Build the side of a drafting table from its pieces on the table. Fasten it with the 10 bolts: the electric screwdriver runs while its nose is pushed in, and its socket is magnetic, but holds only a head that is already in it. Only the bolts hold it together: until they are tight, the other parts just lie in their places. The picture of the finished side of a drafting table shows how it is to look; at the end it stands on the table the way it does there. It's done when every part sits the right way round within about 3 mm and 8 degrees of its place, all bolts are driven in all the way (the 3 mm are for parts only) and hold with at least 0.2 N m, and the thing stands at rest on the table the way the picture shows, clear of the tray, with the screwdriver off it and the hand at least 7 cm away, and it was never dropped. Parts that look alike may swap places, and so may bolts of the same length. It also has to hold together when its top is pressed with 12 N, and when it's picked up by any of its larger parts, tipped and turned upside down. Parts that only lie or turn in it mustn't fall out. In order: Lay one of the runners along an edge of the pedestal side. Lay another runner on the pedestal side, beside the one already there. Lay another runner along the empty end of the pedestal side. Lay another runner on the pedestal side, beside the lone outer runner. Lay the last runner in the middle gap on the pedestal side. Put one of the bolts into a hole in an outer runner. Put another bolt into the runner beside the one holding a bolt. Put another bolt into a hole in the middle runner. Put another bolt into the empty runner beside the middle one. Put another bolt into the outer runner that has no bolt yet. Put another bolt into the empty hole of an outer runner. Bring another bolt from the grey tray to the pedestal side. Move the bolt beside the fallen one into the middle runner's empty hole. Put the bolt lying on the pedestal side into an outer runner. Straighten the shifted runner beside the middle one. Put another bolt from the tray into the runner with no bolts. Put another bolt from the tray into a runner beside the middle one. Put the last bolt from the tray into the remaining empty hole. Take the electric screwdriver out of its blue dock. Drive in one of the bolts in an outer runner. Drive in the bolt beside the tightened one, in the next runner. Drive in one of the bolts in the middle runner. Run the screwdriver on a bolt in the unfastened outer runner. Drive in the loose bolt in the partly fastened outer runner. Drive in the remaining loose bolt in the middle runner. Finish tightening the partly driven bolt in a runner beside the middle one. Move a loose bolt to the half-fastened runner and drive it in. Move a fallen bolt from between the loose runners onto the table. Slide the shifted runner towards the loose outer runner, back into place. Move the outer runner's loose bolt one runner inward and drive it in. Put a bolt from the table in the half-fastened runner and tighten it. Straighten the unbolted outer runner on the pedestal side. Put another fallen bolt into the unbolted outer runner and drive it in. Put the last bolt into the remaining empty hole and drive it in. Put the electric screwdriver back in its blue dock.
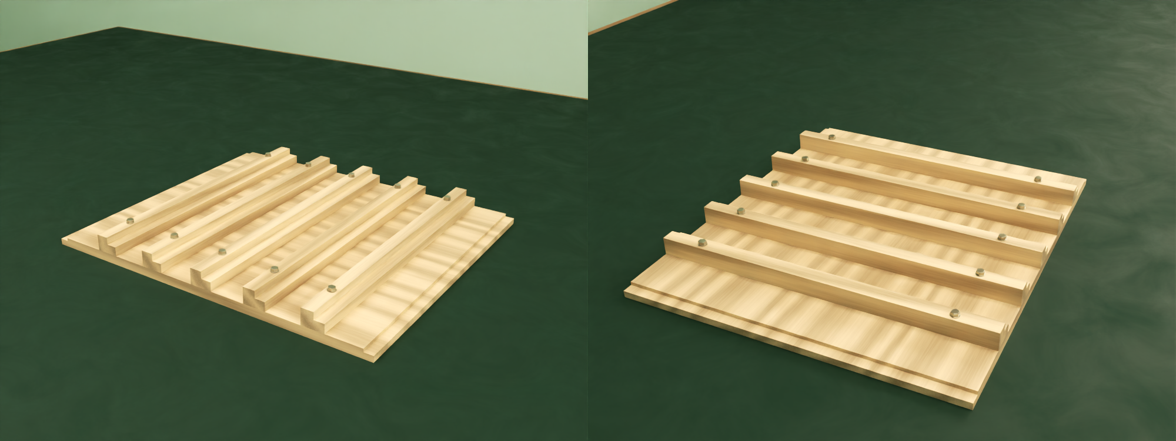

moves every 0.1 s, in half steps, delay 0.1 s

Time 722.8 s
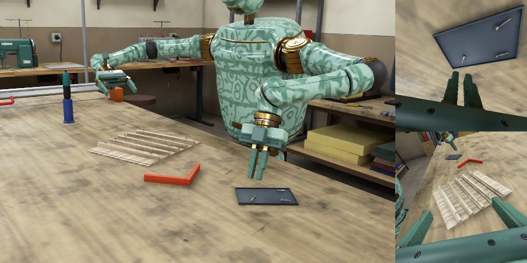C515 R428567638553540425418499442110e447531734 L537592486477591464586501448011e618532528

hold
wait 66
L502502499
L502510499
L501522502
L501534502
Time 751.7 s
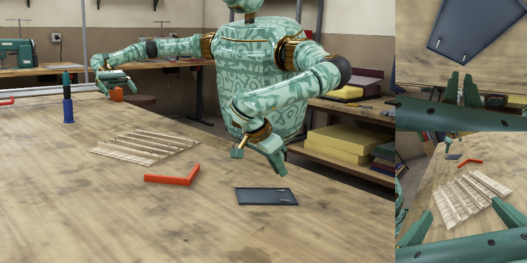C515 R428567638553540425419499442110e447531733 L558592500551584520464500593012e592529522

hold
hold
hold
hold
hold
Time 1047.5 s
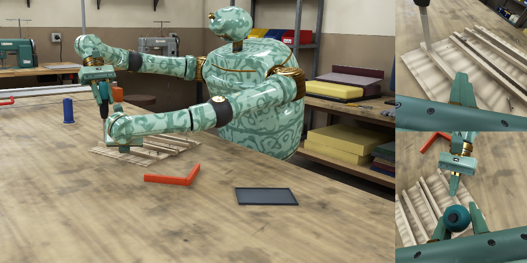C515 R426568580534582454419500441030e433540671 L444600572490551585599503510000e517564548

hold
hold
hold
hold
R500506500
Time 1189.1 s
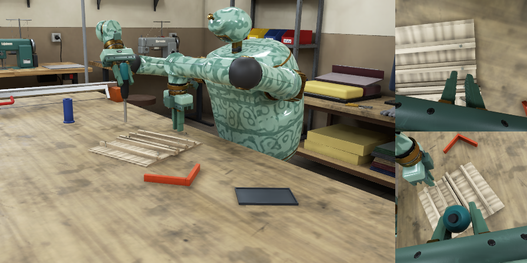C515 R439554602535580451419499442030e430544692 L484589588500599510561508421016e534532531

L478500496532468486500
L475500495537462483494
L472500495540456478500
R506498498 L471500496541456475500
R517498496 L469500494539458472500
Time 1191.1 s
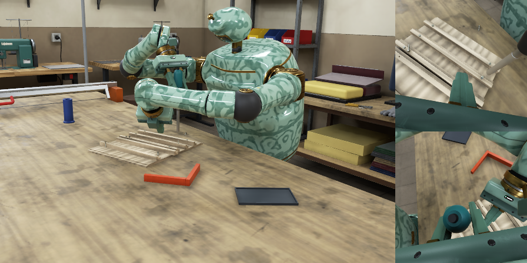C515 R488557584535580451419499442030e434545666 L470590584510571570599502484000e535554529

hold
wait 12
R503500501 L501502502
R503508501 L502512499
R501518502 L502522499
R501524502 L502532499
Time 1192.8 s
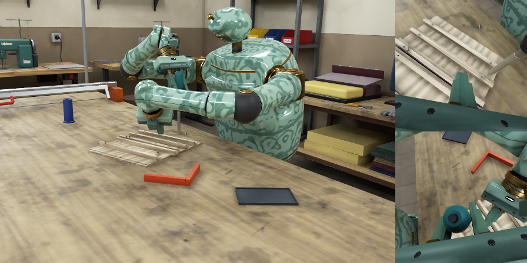C515 R488559584535580451419499442030e434546666 L470592584510571570599502484000e535555529

R501524502 L502536499
R501518502 L502532499
R501510502 L502524499
R501506502 L501516502
L501512502
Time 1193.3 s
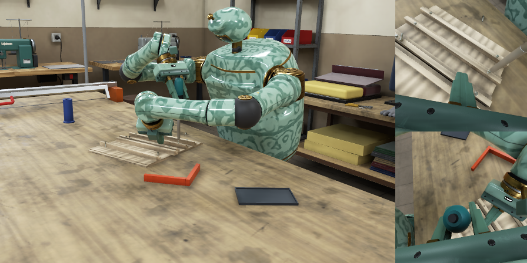C515 R488564584535580451419499442030e433550667 L470600584510571570599502484000e535559529

R501500502 L501508502
L501512502500500500500
L501514502
hold
hold
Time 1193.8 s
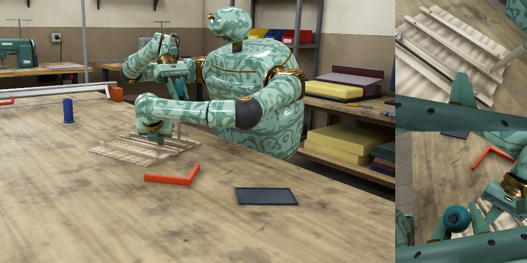C515 R488564584535580451419499442030e433550667 L470600584509570571599503484000e535560529

hold
hold
hold
hold
hold
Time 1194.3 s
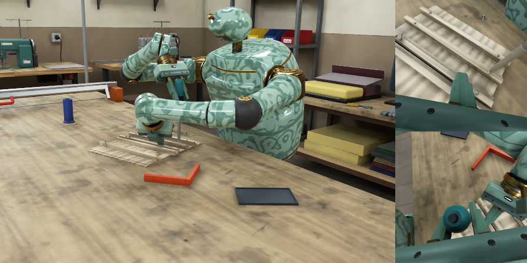C515 R488564584535580451419499442030e433550667 L470600584510570571599503484000e535560529

hold
hold
hold
R498502501
R498504501
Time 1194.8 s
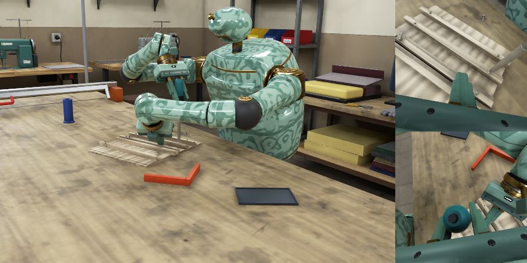C515 R488564584535580451419499442030e433550667 L470600584509570571599503484000e535560529

R498504501
R500504500
R500504500
R500504500
R500506500
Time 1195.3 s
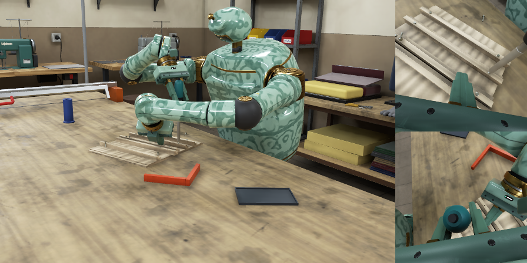C515 R488566584535580451419499442030e433551667 L470600584509570571599503484000e535560529

hold
hold
hold
R500506500
hold
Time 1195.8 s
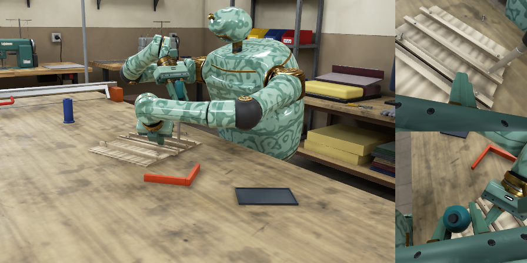C515 R488566584535580450419499442030e433551668 L470600584509570571599503484000e535560529

hold
hold
R500506500
hold
hold
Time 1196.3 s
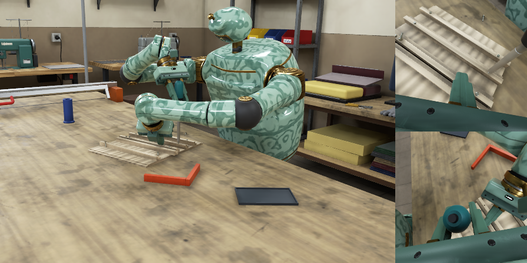C515 R488566584535580450419499442030e433552668 L470600584509570571599503484000e535560529

hold
hold
hold
Re498480508
hold
R500504500
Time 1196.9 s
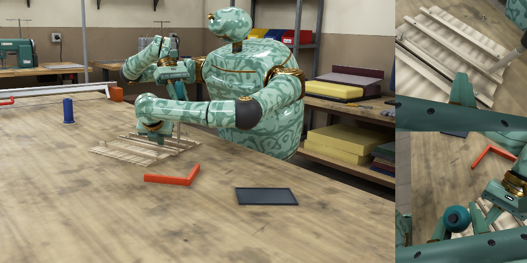C515 R488567584534580450419499441030e433550668 L470600584510570571599503484000e535560529

R500508500
hold
hold
hold
hold
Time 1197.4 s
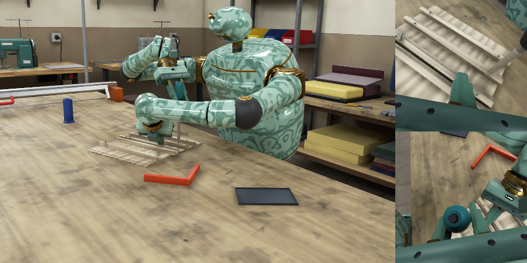C515 R488567584534580450419498442030e433549669 L470600584510570571599503484000e535560529

hold
hold
R500506500
hold
hold
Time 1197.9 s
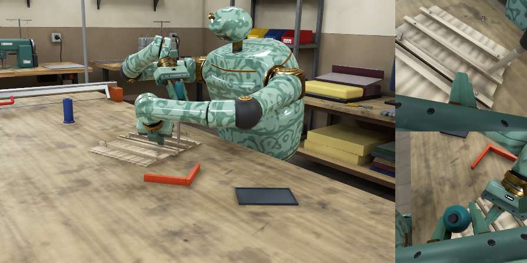C515 R488567584534580450419498442030e433549669 L470600584510570571599503484000e535560529

hold
R500506500
hold
hold
R500506500
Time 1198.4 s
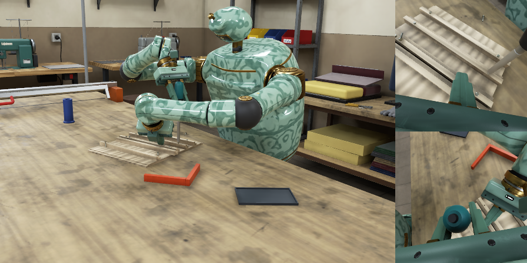C515 R488567584534580450419498442030e433549669 L470600584510570571599503484000e535560529

hold
R500508500
hold
R500506500
hold
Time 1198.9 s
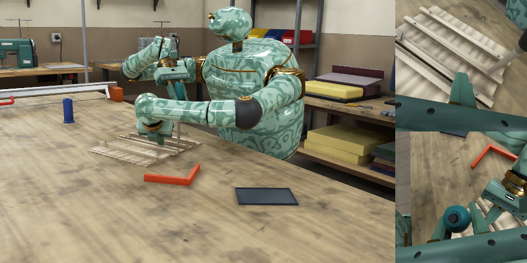C515 R488567584534580450419498442030e433550669 L470600584509570571599503484000e535560529

hold
hold
hold
R500506500
hold
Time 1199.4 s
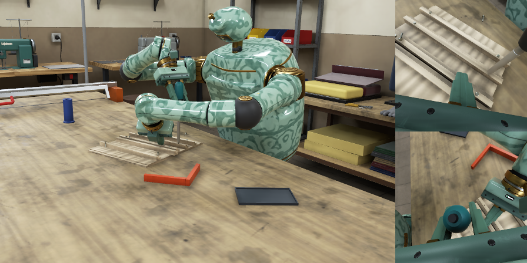C515 R488567584534580450419498442030e433550669 L470600584510570571599503484000e535560529

R500508500
hold
R500506500
hold
hold
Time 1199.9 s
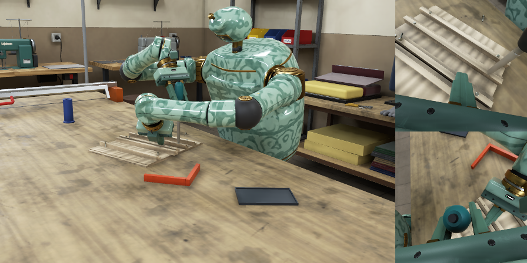C515 R488568584534580450419498442030e433550669 L470600584509570571599503484000e535560529

hold
R500508500
hold
R500506500
hold
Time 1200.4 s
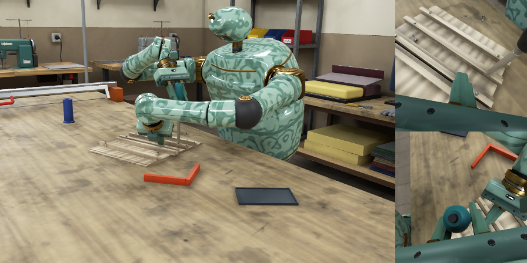C515 R488568584534580450419498442030e433550669 L470600584509570571599503484000e535560529

hold
R500506500
R500508500
hold
hold
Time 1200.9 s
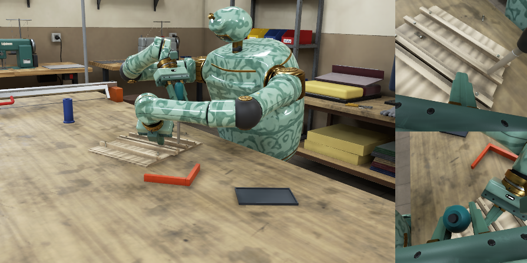C515 R488568584534580450419498442030e433550669 L470600584509570571599503484000e535560529

hold
hold
hold
hold
hold
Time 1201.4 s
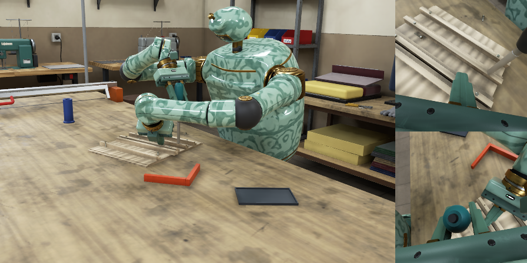C515 R488568584534580450419498442030e433550669 L470600584509570571599503484000e535560529

R500508500
hold
hold
hold
hold
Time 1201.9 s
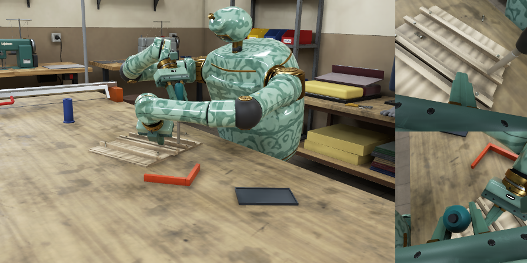C515 R488568584534580450419498442030e433550669 L470600584509570571599503484000e535560529

hold
hold
hold
hold
hold
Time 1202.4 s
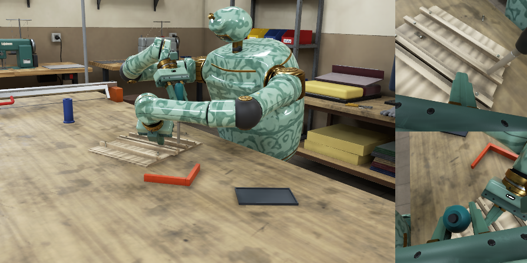C515 R488568584534580450419498442030e433550669 L470600584509570571599503484000e535560529

hold
hold
hold
R500506500
hold
R500508500
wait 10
Re497470509
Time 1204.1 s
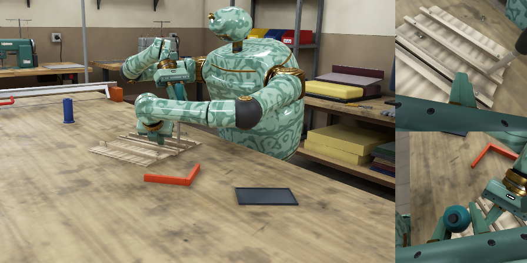C515 R488569584534580450419498441030e433550669 L470600584509570571599503484000e535560529

hold
hold
hold
hold
hold
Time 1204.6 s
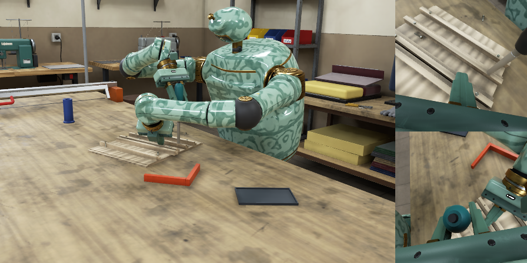C515 R488568584535579450419498442030e432546671 L470600584509570571599503484000e535560529

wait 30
R500502500
R500496500
R500488500
R498476501
R499460503
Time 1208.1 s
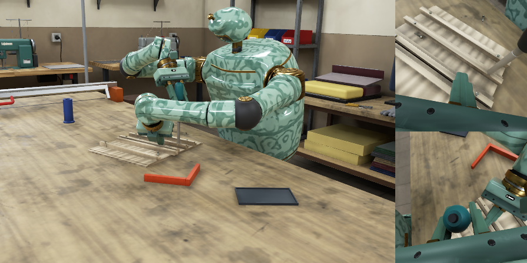C515 R488567584535580451419499442030e432546670 L470600584510570571599503484000e535560529

R498454501
R488456503 L502508499
R470458508 L502498499
R444470521 L501482502
R421482529 L501462502
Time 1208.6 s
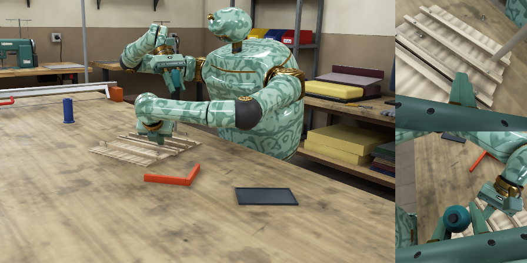C515 R483556586535580451419499441030e433539671 L470600584510570570599502484000e535560529

R408492535 L501448502
R404496536 L501448502
R400498538 L501462502
R400498538 L501480502
R402498534
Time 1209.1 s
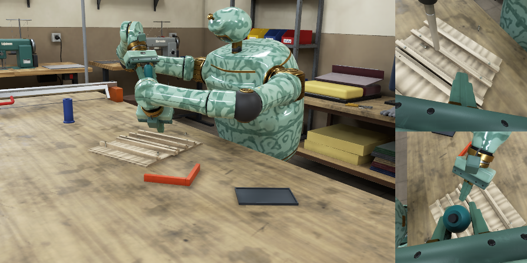C515 R459554595535579451419499441030e430540687 L470589584509571570599502484000e535554529

R407498531 L502498499
R429498524
R453498517 L502500499497500499500
R478498510 L501504494484498498500
R493498504 L499506488470496498514
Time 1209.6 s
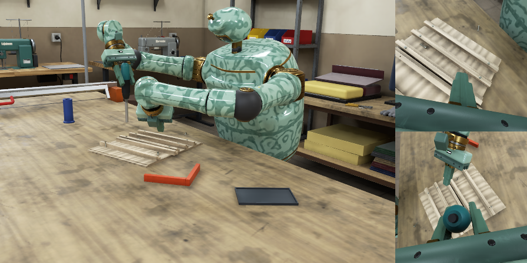C515 R440554601535580451419499441030e430540694 L471589583510572569599502484000e535554529

R501498502500502500500 L498510482451492499507
L499512477438490498504
L500510471431488498500
R500498500 L499508469431488498500
L498506468431488501500
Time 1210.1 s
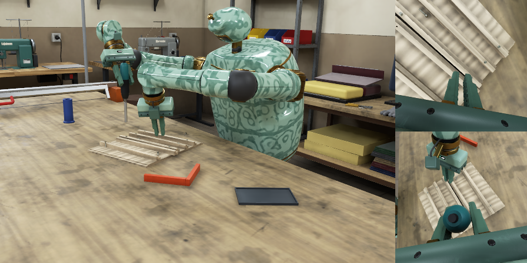C515 R439554602535580450418500442030e430540695 L470591577507596527600494494010e531541532

L498504468430488504500
L499502469431488505500
L500500471436488505500
L500500478450490505500
R501498502 L501498487465494505500
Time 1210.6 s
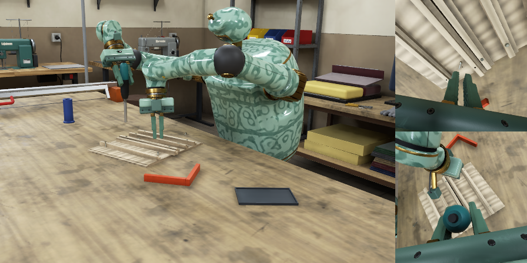C515 R439554602535580450418500442030e430540695 L469591570504595469600498508010e523525543

L501498494482498502500
hold
hold
L502500499500500500500
hold
hold
L501498502
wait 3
